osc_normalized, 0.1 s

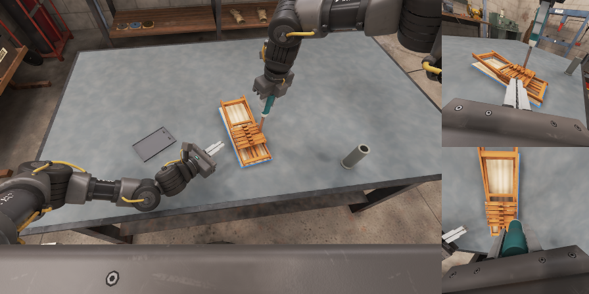R 600 -154 184, 2 0 -100, 51 -86 1, 35. L 503 3 82, 69 -70 -18, -71 -71 0, 2. Base. Head 0 58. Camera 118 0 691, 53 0 -85, 0 -100 0

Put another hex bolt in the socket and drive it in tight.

[0.002, 0.000, 0.011, -0.002, 0.001, 0.017, 1.00, 0.000, 0.000, 0.000, 0.000, 0.000, 0.000, 0.99, 0.000, 0.000, 0.000, 0.000, 0.000]
